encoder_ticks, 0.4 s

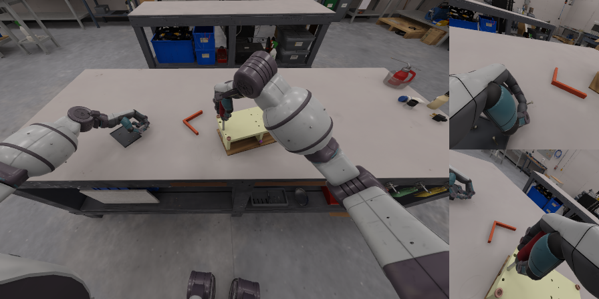R joints 77 20 -47 115 36 -89 30, 690 80 194, 6 6 -100, 84 54 9, 23, tips 21 35 153, 35 78 155, 9 79 154. L joints 40 63 -17 82 113 -50 -6, 701 486 28, -3 -71 -70, -100 2 2, 0, tips 24 -49 133, 28 -64 135, 9 -55 82. Torso joints 416. Base. Head 8 54. Camera 215 10 598, 58 8 -81, 14 -99 0
2922,2278,1512,3360,2455,1036,2392,23,21,35,153,35,78,155,9,79,154,2508,2763,1857,2984,3332,1485,1983,0,24,-49,133,28,-64,135,9,-55,82,416,0,0,2048,2139,2662

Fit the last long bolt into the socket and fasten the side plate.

2919,2278,1509,3358,2450,1037,2393,8,28,62,145,32,62,149,8,70,151,2482,2766,1869,3002,3337,1523,2009,0,25,-52,132,28,-62,134,9,-55,82,415,0,0,2048,2138,2662
